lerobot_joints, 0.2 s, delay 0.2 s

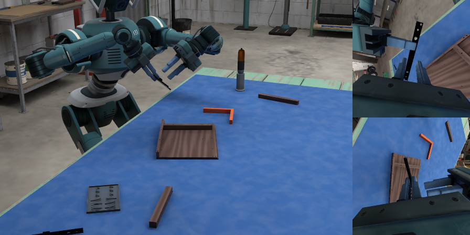R joints 98 52 -76 114 -73 71 -96, 433 -100 237, 18 55 -82, 29 77 58, 4. L joints 88 16 -68 71 -55 77 -144, 482 -75 256, -28 -76 -58, 19 55 -81, 26. Torso joints 273. Base. Camera 1747 -1204 747, -68 63 -37, 68 73 -1
{"right_j1.pos": 97.7, "right_j2.pos": 52.3, "right_j3.pos": -76.1, "right_j4.pos": 114.0, "right_j5.pos": -73.0, "right_j6.pos": 71.3, "right_j7.pos": -95.9, "right_grip.pos": 4, "left_j1.pos": 87.5, "left_j2.pos": 16.3, "left_j3.pos": -68.1, "left_j4.pos": 71.1, "left_j5.pos": -55.0, "left_j6.pos": 77.4, "left_j7.pos": -144.1, "left_grip.pos": 24, "t1.pos": 272.6, "forward.pos": 0.0, "left.pos": 0.0, "turn_left.pos": 0.0}

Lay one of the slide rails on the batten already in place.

{"right_j1.pos": 97.7, "right_j2.pos": 52.3, "right_j3.pos": -76.1, "right_j4.pos": 114.1, "right_j5.pos": -73.1, "right_j6.pos": 71.3, "right_j7.pos": -95.9, "right_grip.pos": 0, "left_j1.pos": 86.6, "left_j2.pos": 14.6, "left_j3.pos": -69.1, "left_j4.pos": 71.9, "left_j5.pos": -56.5, "left_j6.pos": 75.2, "left_j7.pos": -143.3, "left_grip.pos": 24, "t1.pos": 272.7, "forward.pos": 0.0, "left.pos": 0.0, "turn_left.pos": 0.0}
